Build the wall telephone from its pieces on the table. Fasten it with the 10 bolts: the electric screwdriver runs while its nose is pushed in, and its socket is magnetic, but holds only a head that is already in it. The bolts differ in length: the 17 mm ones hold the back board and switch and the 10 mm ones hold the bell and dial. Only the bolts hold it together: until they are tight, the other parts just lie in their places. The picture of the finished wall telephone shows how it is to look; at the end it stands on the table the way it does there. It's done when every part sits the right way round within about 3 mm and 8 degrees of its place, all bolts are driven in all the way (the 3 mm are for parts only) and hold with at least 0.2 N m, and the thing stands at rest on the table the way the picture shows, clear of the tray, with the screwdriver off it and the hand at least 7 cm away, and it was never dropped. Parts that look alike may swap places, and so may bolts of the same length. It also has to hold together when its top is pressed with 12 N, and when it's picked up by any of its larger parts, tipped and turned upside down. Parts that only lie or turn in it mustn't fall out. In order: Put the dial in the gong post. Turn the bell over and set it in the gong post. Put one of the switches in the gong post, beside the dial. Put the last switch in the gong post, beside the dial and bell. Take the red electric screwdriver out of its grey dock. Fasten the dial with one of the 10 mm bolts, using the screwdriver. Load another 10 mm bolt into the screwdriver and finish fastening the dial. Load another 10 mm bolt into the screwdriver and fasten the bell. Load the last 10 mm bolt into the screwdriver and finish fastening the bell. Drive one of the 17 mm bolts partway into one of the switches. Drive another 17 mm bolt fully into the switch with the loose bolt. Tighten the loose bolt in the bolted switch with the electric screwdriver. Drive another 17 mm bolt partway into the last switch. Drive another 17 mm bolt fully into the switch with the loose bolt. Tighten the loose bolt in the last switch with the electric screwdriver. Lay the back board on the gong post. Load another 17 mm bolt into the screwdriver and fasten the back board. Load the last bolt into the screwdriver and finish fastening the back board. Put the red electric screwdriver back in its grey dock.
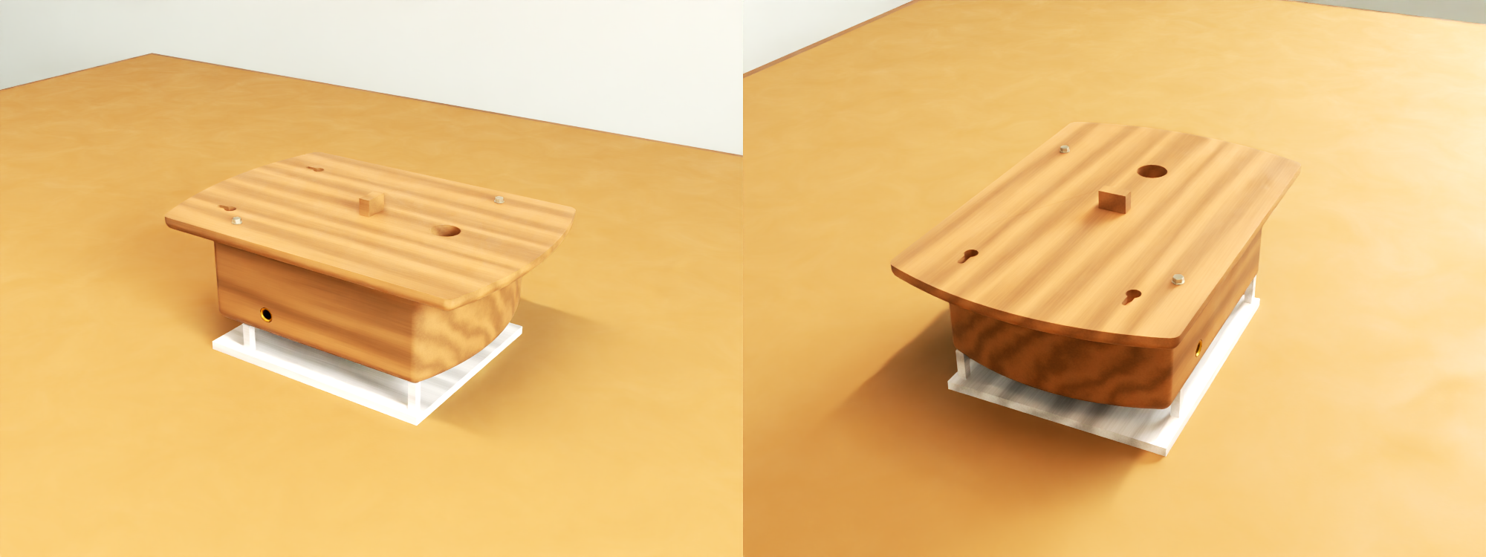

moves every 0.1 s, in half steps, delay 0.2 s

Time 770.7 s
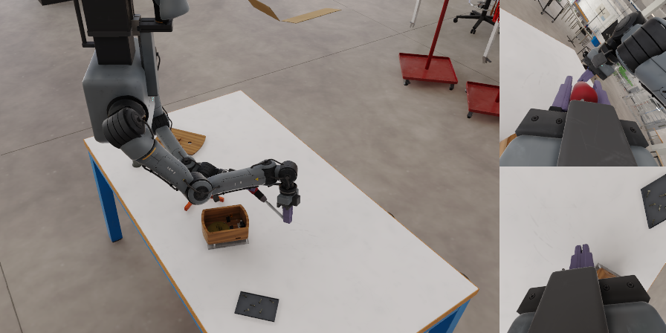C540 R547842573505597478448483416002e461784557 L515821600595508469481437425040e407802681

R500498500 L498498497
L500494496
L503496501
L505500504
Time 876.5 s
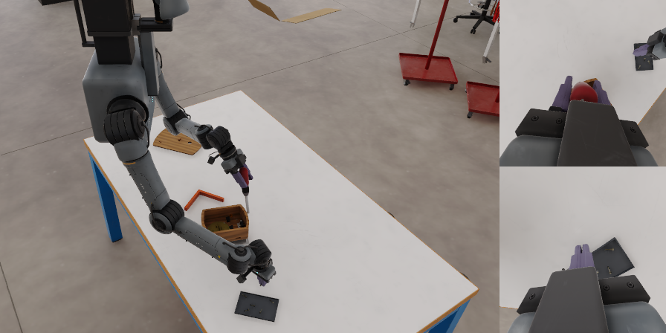C540 R524868524512598515569502428002e436796537 L507813597555579474452504412040e424798684

R507486565496552505500 L493526532483530459500
R510484566496552505500 L493526532485532458500
R510484566496552505500 L491524533486532460500
R509482564496552505500 L489524534484530461500
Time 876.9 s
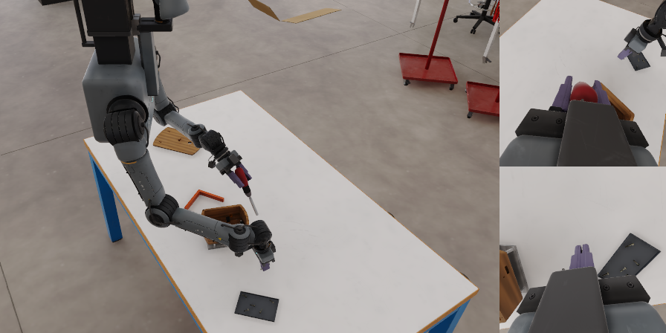C540 R526864539513599506534501406002e431798545 L505819604567556451435512425040e410796703

R508482562496552505500 L488524535484530461500
R510482561496552505500 L486524536484532461500
R510482561496552505500 L486524536484532461500
R510482561496552505500 L486524536486530460500
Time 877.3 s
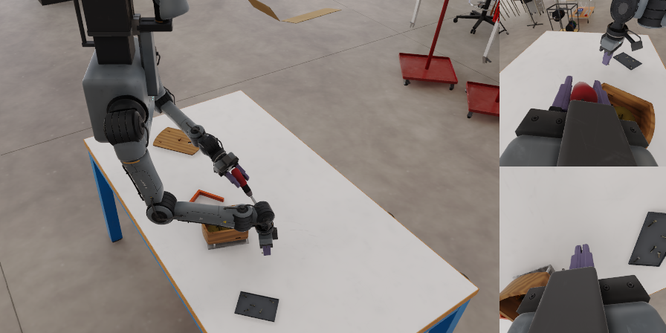C540 R528860553510599498493499400002e433798548 L502825611566528430425526439040e407790716

R508484562496554505500 L484524532487530461500
R508482562496554505500 L487522526487526466500
R508482562496552505500 L496520516488522470500
R509484555498546504500 L501518502490516478500
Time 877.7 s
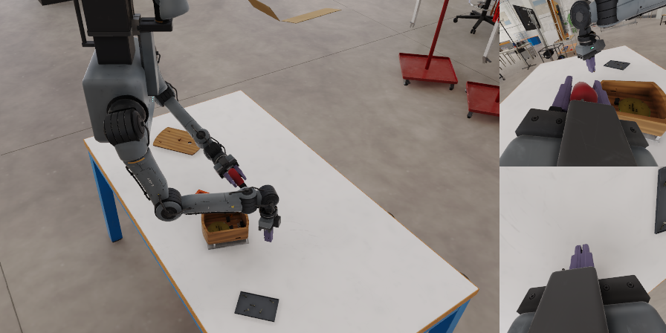C540 R529857567504600492453495412002e440796551 L498831619552502415422543454040e412788719

R507488549498540504500 L508514491495510487500
R503492537498528504500 L508510486497506495500
R502494524499518503500 L509504488499502498500
R501496513500510500500 L505502493
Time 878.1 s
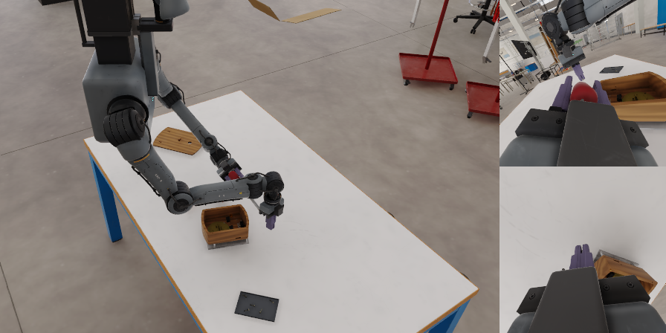C540 R531854579498599489427491432002e447793557 L499835619542490410424551459040e419789715

hold
L500498500499500498500
hold
L502498499
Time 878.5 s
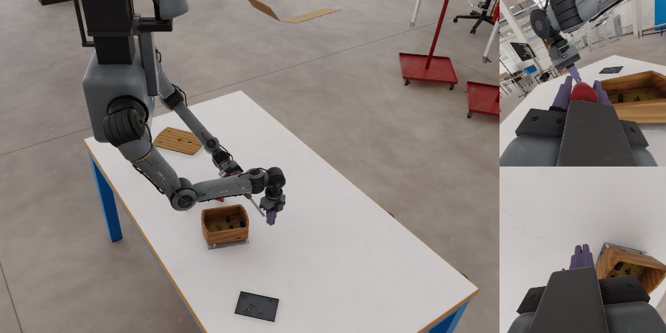C540 R531853581497599489423490437002e448792558 L500835618541490409424552460040e419790714

hold
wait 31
L502498496
L504498491
L508498486
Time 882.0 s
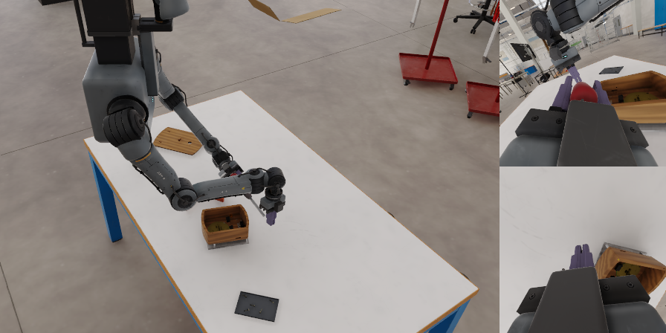C540 R531853581497599489423490437002e448792558 L500835618541489409425552460040e420790714

L509498488
L508500491
R500498500 L508502493
L505500493
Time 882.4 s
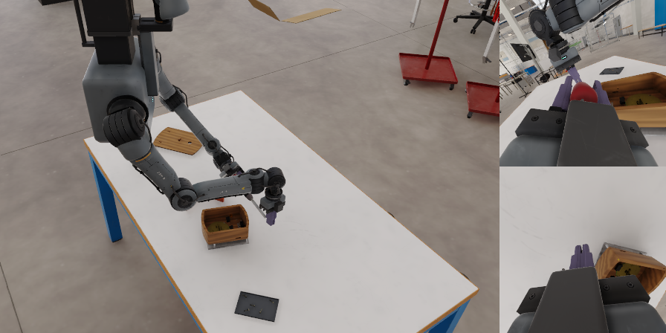C540 R531853581497599489423490437002e448792558 L502835615541489409425552460040e421790712

L505500493
hold
L502500496
hold
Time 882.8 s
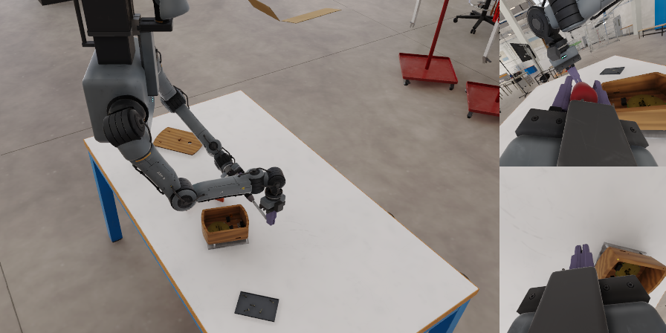C540 R531853581497599489423490437002e448792558 L503836614541489409425552460040e422791710

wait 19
L503500501
L503500505
L501502506
L497502499
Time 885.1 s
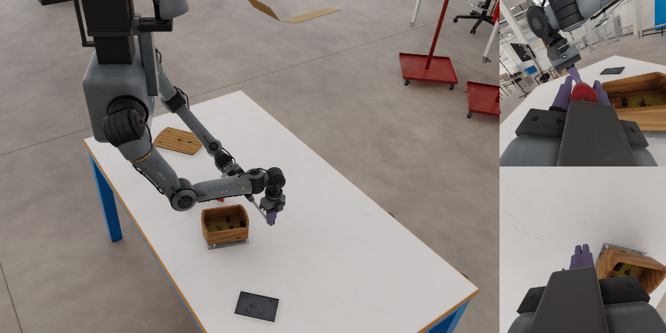C540 R531853581497599488423490437002e448792558 L503836614541489409425552460040e422791710

L494500494
L500494496
L506492499
L506498503
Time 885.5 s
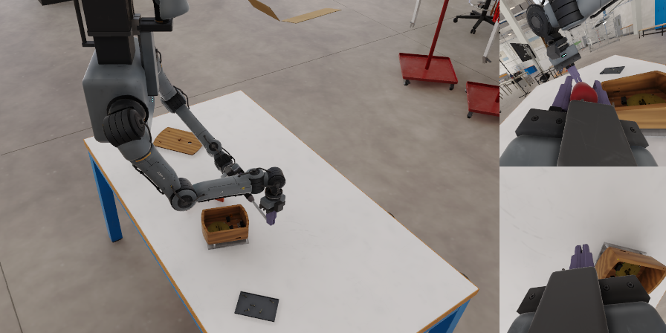C540 R531853581497599489423490437002e448792558 L502836614541489409425552460040e422791710

L502504503
L497502499
L497498495
L503496498
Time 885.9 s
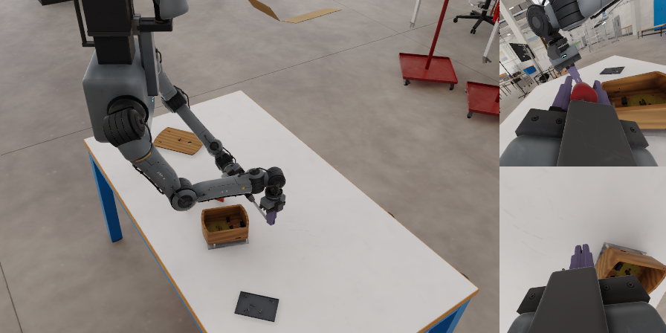C540 R531853581497599489423491437002e448792558 L503836615540489409424552460040e422791710

L505498501
L504502502
L500504500
L497500495
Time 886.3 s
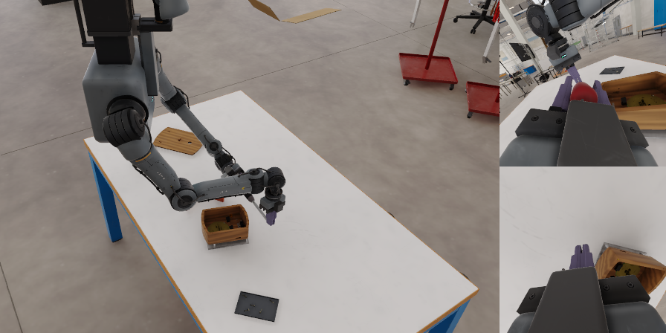C540 R531853581497599489423491437002e448792558 L503836614540489409424552460040e423791710

L500496496
L504496500
L508498502
L504500500
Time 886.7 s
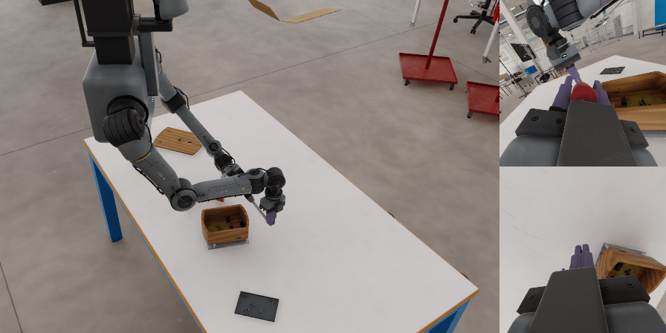C540 R531853581497599489423490437002e448792557 L503836614541489409425552460040e422791710

L501500497
hold
hold
hold
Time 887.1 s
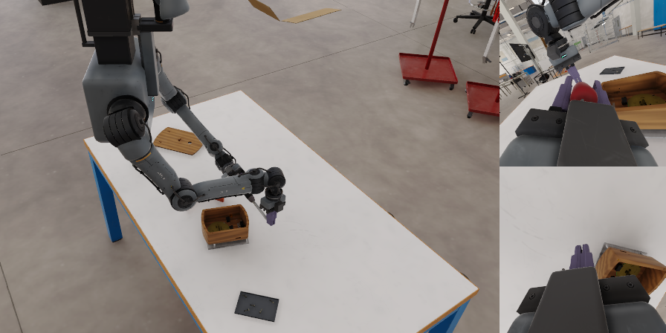C540 R531853581497599488423491437002e448792557 L503836614541489409424552460040e423791710

hold
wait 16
L503500498496496505500
L503500498488492516500
L504500500482490524500
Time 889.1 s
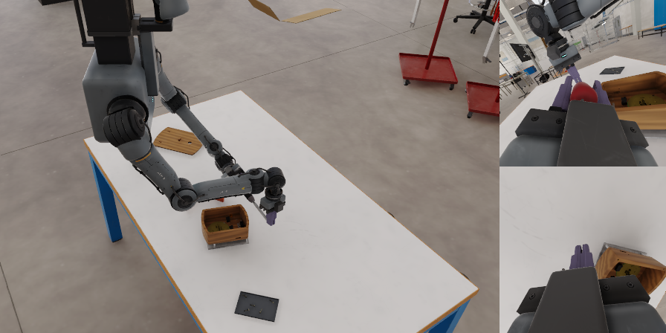C540 R531853581497599489423491437002e448792557 L503836614541489409424551459040e422791709

L504500500479488528500
L505498501477488529500
L505498501479488528500
L505498501478488526500
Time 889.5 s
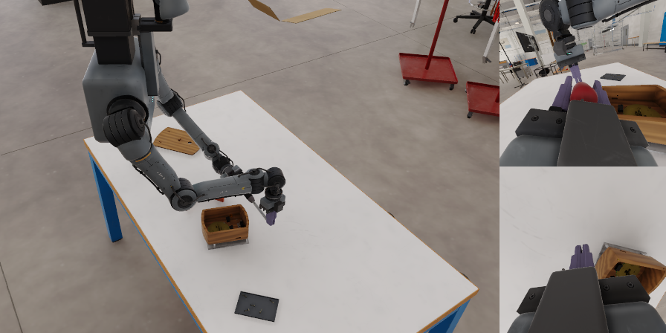C540 R531853581497599489423490437000e448792558 L504836614550485415420530448039e415795705

L504498502476488527500
L504500502481488523500
L503500501491494512500
L503498501
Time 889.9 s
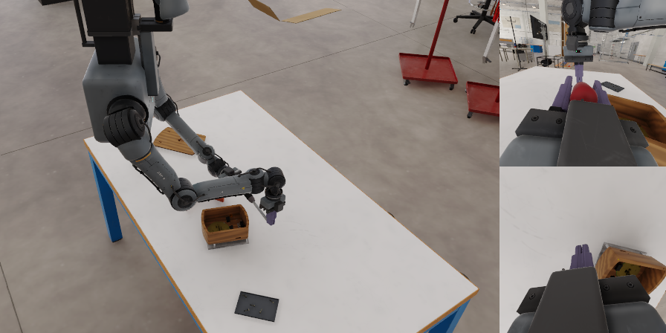C540 R531853581497599489423490437001e448792558 L504836615560483422421503438040e408797700

hold
hold
hold
hold
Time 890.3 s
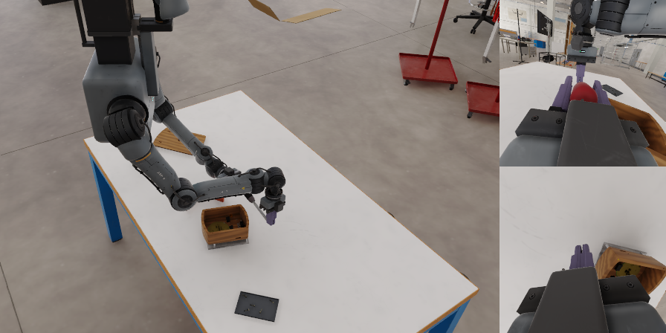C540 R531853581497599489423490437002e448792558 L505836615562483423422499437040e408797700

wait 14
R500502500500500500515
R500502500500500500507
hold
L501498502499498498500
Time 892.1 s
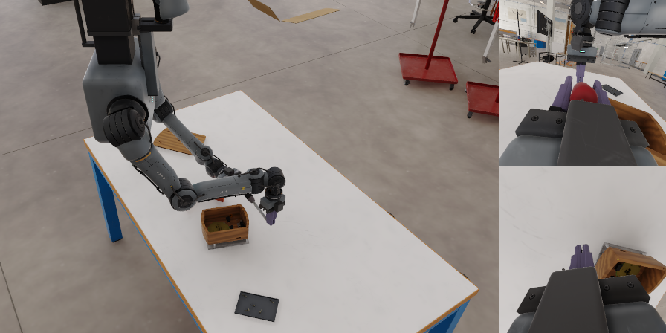C540 R531853581497599489423491437002e448792558 L505836615562484423422499437040e408797700

hold
hold
hold
R503490501 L496496505
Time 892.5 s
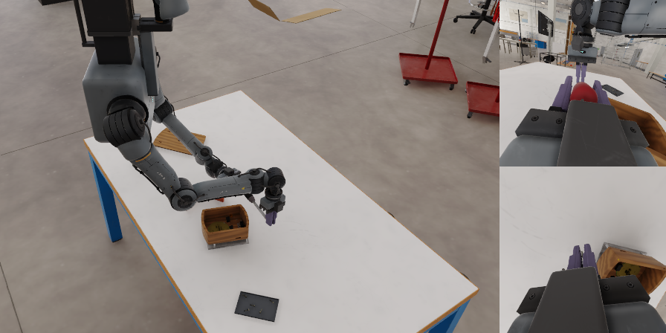C540 R531853581497599489423490437008e448792558 L505836615562483424423500437040e407797700

R504478502 L489492513
R502468503 L485490518
R500464504 L484490521
R502474503 L489494513
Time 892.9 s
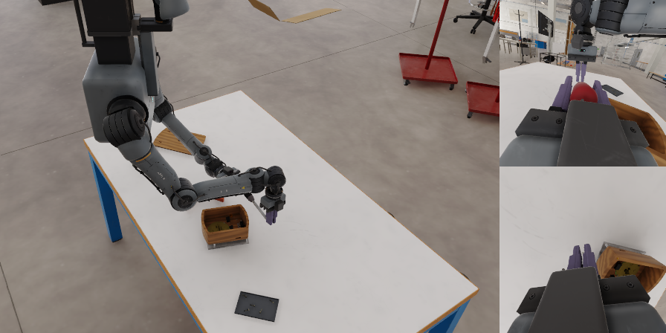C540 R531850581497599489423490437008e448792557 L503835617562483424423500437040e405797703

hold
hold
hold
R500498500
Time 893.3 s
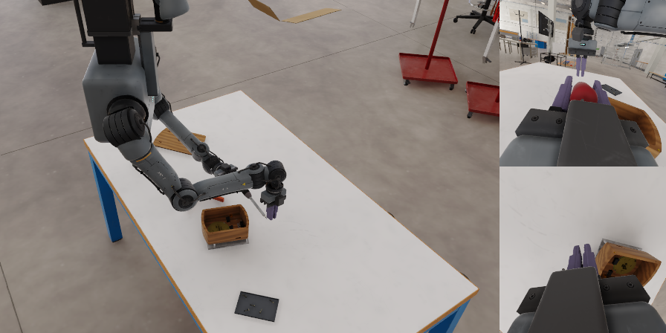C540 R532845582497599489423490437008e449792557 L501834619562483424423500437040e403796704

hold
R500500500
hold
hold
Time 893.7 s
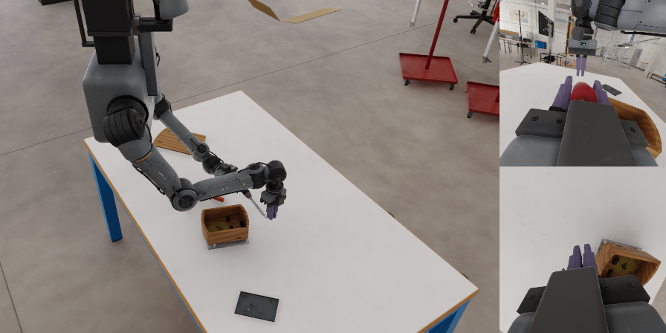C540 R532845582497599489423490437008e449792557 L501834619562483424423500437040e403796704

hold
hold
hold
hold
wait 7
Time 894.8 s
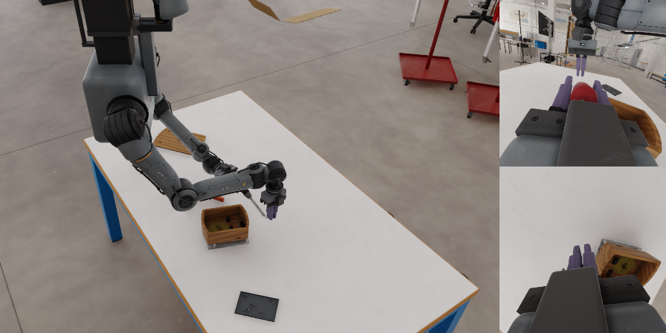C540 R532845582497599489423490437008e449792557 L501834619562483424423500437040e403796704

hold
hold
hold
hold
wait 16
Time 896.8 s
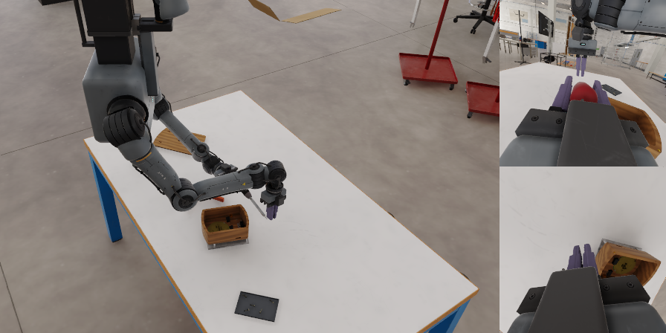C540 R532845582497599489423490437008e449792557 L501834619562483424423500437040e403796704

hold
hold
hold
hold
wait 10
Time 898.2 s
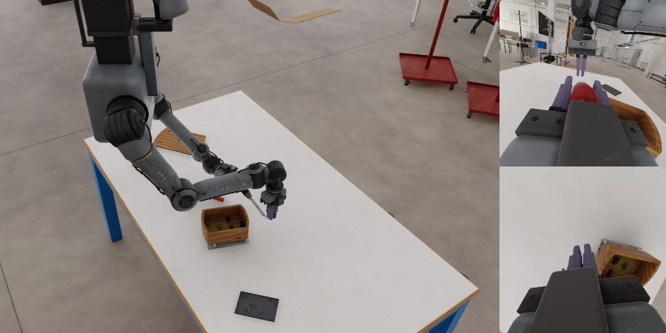C540 R532845582497599489423490437008e449792557 L501834619562483424423500437040e403796704

hold
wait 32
L501498502
R492502498500496500500 L500490500504500502500
R478502494501492497500 L502480499507498505500
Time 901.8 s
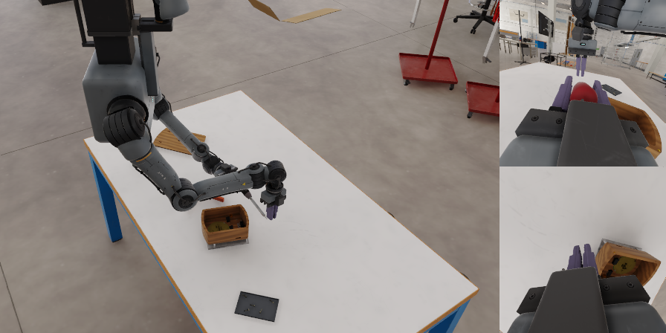C540 R532845582497599489423490437008e449792557 L501834619562483424423500437040e403796704

R459504489499486494500 L502462499515492510500e478488534
R443508485498480492500 L501444497522490515500
R427508485499472491500 L499430498530488520500
R416506482498468489500 L499420498535484521500
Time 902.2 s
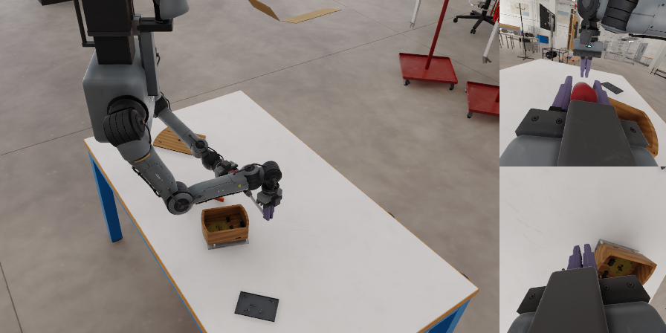C540 R525846580501599488428493431008e439797551 L502828619566495425425501434040e399794711

R409508478497466488500 L499416498536484523500
R409510478497466488500 L498418497536484523500
R410510480499466487500 L497430490534484527500
R410508480499466487500 L493448483530484529500
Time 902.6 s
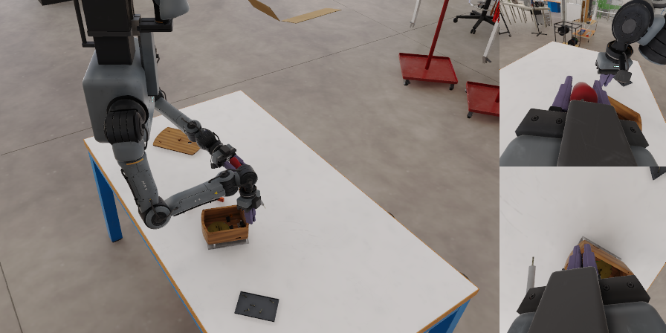C540 R506848576513598489447497415008e417800537 L501811619572528437433507427040e398791716

R416512482498470489500 L490470474526482533500
R428518486497474490500 L485490465523482540500
R447522491498478492500 L481502458518482543500
R464526493500486496500 L480510454516480544500
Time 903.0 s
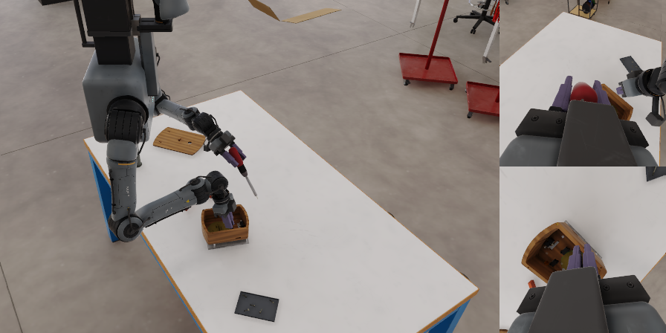C540 R486850572525597492469500405008e400795519 L499802615568559456441509420040e407797702

R478526499501492497500 L478518457516482539500
R493522500 L479526464513486534500
R502516499 L484538472510488526500
R500510500 L491546480506492518500
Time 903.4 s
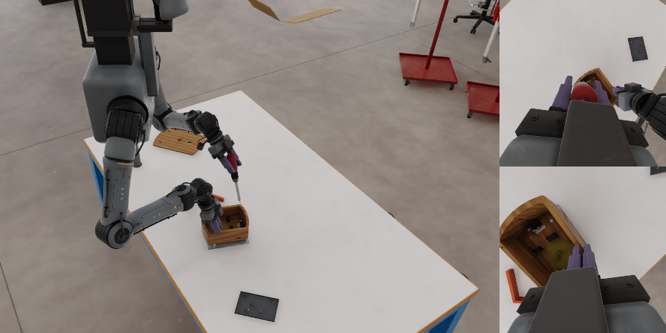C540 R479855571529595494479500402008e398792513 L494805606550582474450503413040e416800682

L495548491503496510500
R500510500 L497546499
L499534503
L498522501
